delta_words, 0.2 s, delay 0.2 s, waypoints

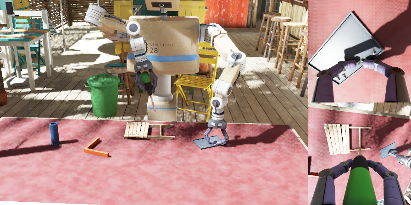R -25 561 1594, 24 97 -4, 97 -24 -6, 28, tips 0 -22 145, 0 23 146. L 316 824 1481, 0 100 0, 94 0 -33, 12, tips 0 14 129, 0 -14 131. Base. Camera 828, 0 37 93, 100 0 0

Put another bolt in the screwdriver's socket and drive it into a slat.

R near 1 tipaway 0 close 14t500527488i500461480 L left 8 away 2 cw 1 open 1t500501501i500500500 B500501500
